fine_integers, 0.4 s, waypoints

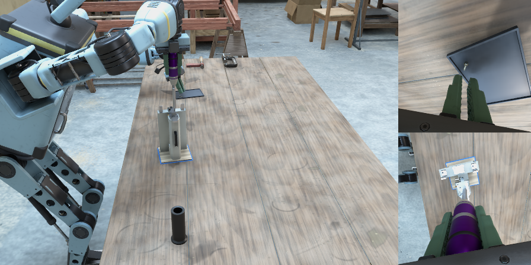R 490 -88 356, -1 2 -100, 98 18 -1, 31. L 509 472 41, 34 -18 -92, 48 88 0, 10. Base. Camera 533 -1383 831, 3 87 -49, 100 -4 -1
48968,-8850,35562,-20052,-23967,-105,3142,50922,47160,4128,6877,26726,-1305,953,0,0,0

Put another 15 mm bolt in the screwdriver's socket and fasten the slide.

48884,-8851,35099,-20057,-23976,-90,26,50908,47162,4133,6879,26726,-1298,977,0,-11,1
